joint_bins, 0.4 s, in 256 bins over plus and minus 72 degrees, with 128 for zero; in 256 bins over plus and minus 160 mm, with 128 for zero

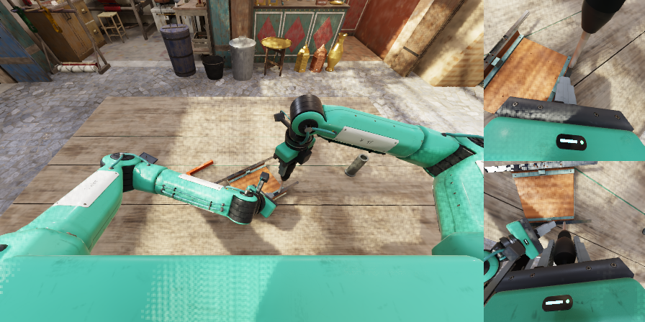R joints 73 42 -74 126 -97 102 46, 445 -148 199, 0 0 -100, 59 -81 0, 38. L joints 61 18 -103 121 12 -68 -108, 419 -110 50, 50 -51 -70, -71 -70 0, 0. Torso joints 621. Base. Head 0 52. Camera 129 -1 645, 61 0 -79, 0 -100 0

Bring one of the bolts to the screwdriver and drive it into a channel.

128 128 128 129 128 128 129 65 128 128 128 128 128 128 128 0 128 128 128 128 128 128
